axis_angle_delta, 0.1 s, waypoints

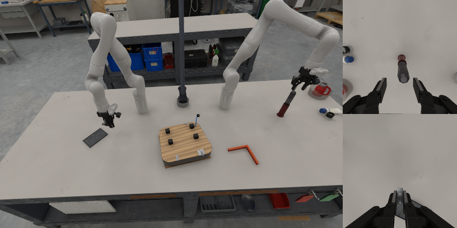R 296 -502 115, 0 0 -100, 98 -18 0, 11. L 191 732 261, -1 0 -100, 0 -100 0, 56. Camera 1043 -77 929, -71 -2 -71, 2 100 -5

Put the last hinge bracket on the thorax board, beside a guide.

right position: 0.1 2.9 0.7; rotation: 0.00 0.01 1.00 27.6; gripper: 0.6
left position: 0.0 -0.1 0.0; rotation: -0.31 -0.50 -0.81 0.9
